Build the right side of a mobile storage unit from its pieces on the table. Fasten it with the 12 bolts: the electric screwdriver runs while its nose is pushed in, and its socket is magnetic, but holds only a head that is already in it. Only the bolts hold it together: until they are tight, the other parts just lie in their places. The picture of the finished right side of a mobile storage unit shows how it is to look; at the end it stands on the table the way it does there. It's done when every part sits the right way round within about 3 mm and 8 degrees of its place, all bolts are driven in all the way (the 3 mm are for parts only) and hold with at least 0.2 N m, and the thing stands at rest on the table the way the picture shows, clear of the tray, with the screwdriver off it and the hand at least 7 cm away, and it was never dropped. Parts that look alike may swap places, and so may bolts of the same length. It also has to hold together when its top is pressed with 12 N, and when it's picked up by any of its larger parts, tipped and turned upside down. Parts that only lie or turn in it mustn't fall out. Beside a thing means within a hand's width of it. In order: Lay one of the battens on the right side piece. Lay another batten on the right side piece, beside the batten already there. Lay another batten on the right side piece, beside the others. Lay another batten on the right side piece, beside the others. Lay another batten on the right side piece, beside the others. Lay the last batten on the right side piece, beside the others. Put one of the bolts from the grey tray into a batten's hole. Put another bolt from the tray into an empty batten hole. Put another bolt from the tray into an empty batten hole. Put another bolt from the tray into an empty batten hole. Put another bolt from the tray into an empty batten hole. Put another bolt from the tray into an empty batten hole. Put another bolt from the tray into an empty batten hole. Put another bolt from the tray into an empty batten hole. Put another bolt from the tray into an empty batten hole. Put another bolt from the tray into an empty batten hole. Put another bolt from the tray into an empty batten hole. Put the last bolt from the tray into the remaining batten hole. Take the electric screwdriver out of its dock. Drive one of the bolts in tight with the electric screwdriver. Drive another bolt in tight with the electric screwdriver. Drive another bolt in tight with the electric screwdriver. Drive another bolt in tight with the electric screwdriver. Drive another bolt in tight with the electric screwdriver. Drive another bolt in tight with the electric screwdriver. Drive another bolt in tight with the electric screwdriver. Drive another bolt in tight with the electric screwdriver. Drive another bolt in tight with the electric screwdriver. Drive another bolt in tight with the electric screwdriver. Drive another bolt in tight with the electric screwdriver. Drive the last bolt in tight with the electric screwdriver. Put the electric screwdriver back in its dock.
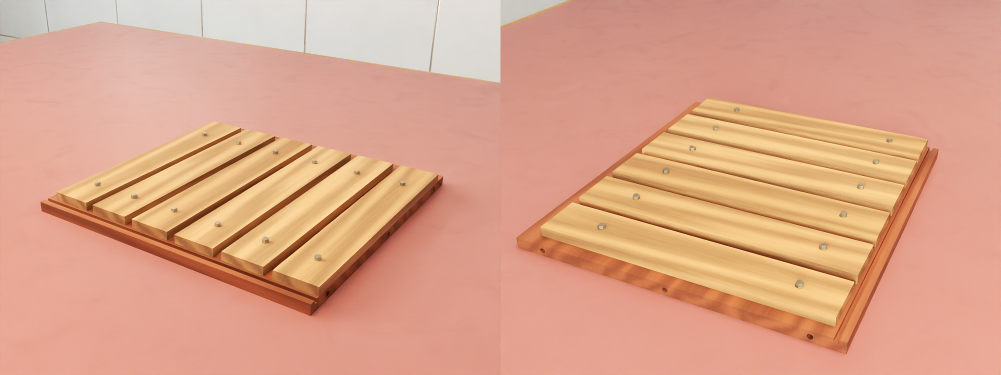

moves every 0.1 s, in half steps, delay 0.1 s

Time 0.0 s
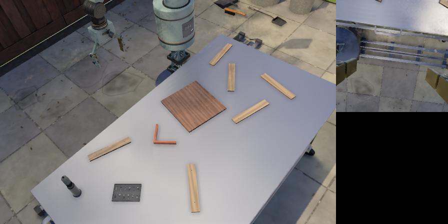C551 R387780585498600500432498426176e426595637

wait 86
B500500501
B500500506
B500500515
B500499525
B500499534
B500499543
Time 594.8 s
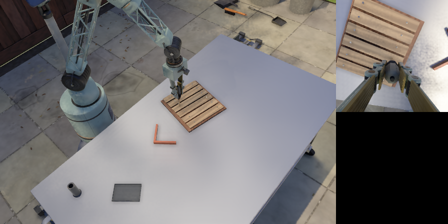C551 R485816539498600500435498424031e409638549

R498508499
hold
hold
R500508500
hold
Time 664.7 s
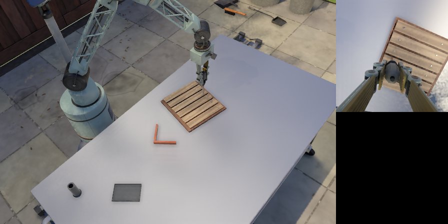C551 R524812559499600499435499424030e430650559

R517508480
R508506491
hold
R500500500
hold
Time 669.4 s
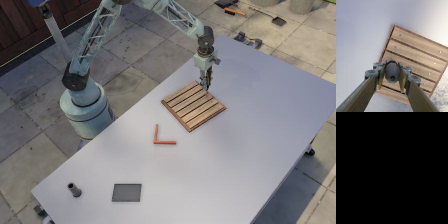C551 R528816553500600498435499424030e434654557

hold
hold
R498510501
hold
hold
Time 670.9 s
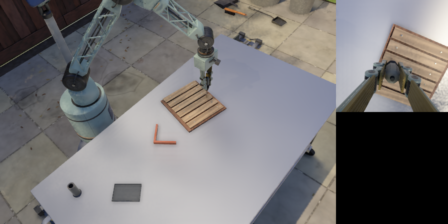C551 R528817553500600499435499424030e435654557

hold
R498510501
hold
hold
hold
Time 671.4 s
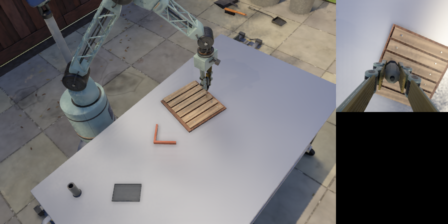C551 R528817553500600499435499424030e435654557

R500510500
hold
hold
R498510501
hold
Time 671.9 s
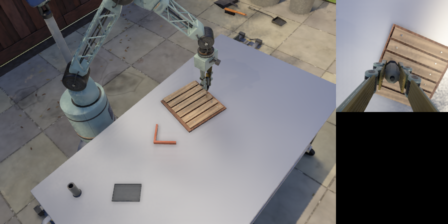C551 R529817553500600499435499424030e435654557

hold
hold
hold
R498510501
hold
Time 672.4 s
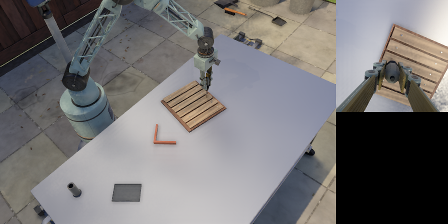C551 R528817553500600499435499424030e435654557

hold
hold
hold
hold
R498510501
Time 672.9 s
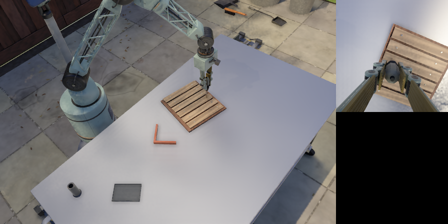C551 R528817553500600499435499424030e435654557

hold
hold
hold
R500510500
hold
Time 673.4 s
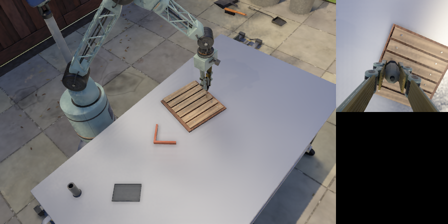C551 R528818553500600498435499424030e435654557

hold
hold
hold
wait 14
R498508501
R498500501
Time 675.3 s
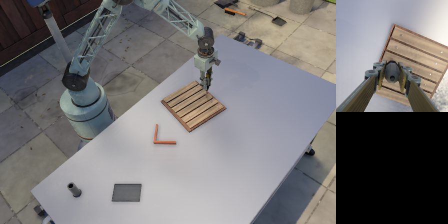C551 R528818553500600499435499424030e435654557

R499492502
R498486501
R504482493
R514468477
R525470464
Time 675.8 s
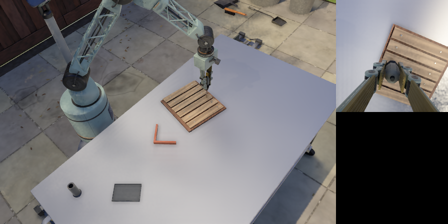C551 R528815553500600499435499424030e434653557

R527486457
R524500460498500501500
R521508471
R512508484
R507506494
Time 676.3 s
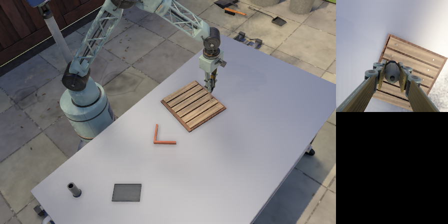C551 R534812543498600499435498424030e437656551

hold
hold
hold
hold
hold
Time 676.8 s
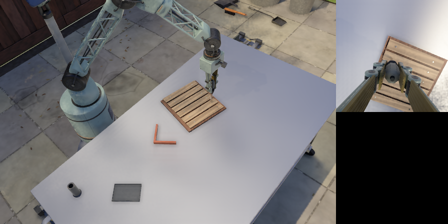C551 R535813543499600498435498424030e438656551

hold
hold
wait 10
R502500501
hold
hold
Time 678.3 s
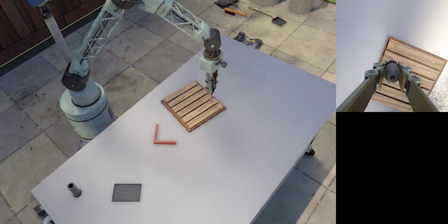C551 R535814543499600498435498424030e438656551

hold
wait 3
R502498499
R502500499
R501504498
R499510498
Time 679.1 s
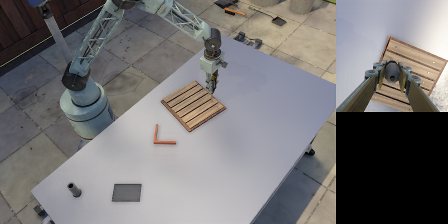C551 R536814543499600498435498424030e438657552

R499512498
R500512500
R500512500
hold
R500508500
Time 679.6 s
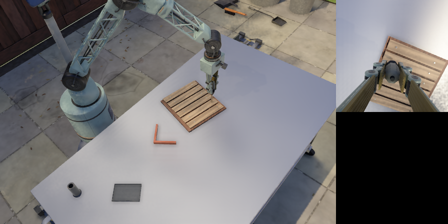C551 R536816542499600498435498424030e439658551

hold
R500508500
R500508500
R500510500
hold
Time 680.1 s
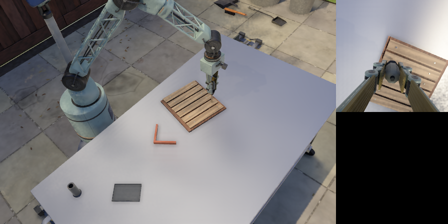C551 R536816542499600498435498424030e439658551

hold
R500508500
R500510500
hold
hold
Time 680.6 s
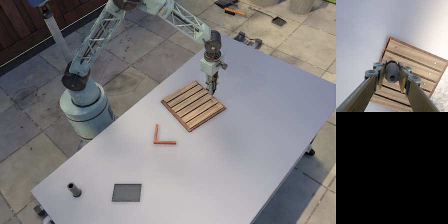C551 R536816542499600498435498424030e440658551

hold
R500510500
hold
hold
R500510500
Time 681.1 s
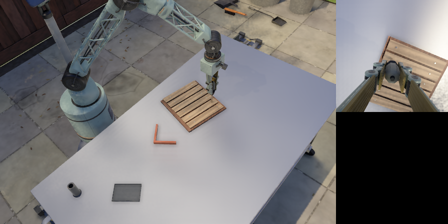C551 R536817542499600498435498424030e440658551

hold
R500510500
hold
hold
R500510500
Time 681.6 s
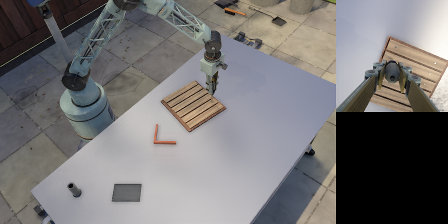C551 R536817542499600498435498424030e440658551

hold
R500512500
R500510500
hold
hold
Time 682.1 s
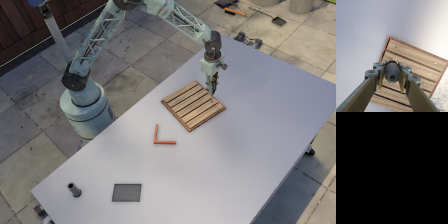C551 R536817542499600498435498424030e440658551

R500510500
hold
R500510500
hold
hold
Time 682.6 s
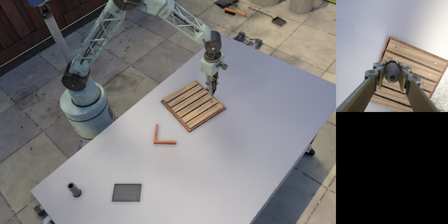C551 R536817542499600498435498424030e440658551

R500510500
hold
hold
R500510500
hold
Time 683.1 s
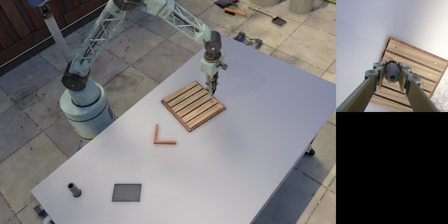C551 R536817542499600498435498424030e440658551

R500510500
hold
R500512500
hold
R500510500
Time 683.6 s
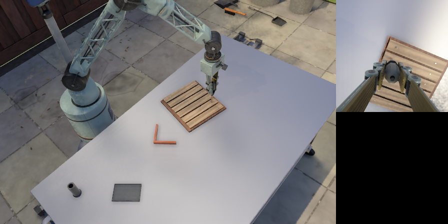C551 R536817542499600498435498424030e440658551

hold
hold
R500510500
hold
hold
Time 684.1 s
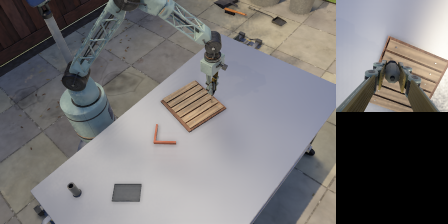C551 R536818542499600498435498424030e440659551

R500510500
hold
R500512500
hold
R500510500
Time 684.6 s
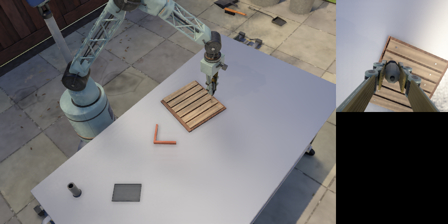C551 R536818542499600499436498423030e440659551

hold
hold
hold
hold
hold
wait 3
